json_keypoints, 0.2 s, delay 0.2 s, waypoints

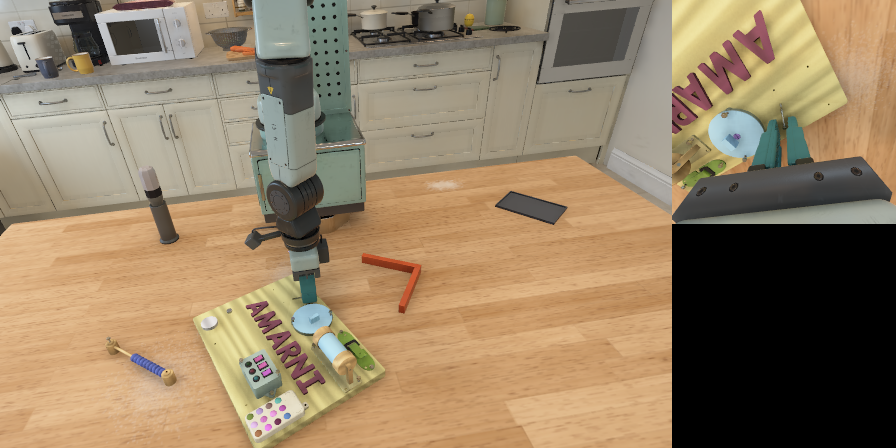R 331 -38 27, 0 0 -100, -100 -3 0, 14. Camera 945 -31 575, -84 8 -54, 13 99 -7
{"arm": {"points": [331.2, -38.3, 147.1, 347.8, -37.9, 27.1, 313.9, -38.7, 27.2]}}

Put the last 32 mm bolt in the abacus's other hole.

{"arm": {"points": [331.0, -38.0, 150.1, 347.9, -37.7, 30.1, 314.0, -38.6, 30.1]}}
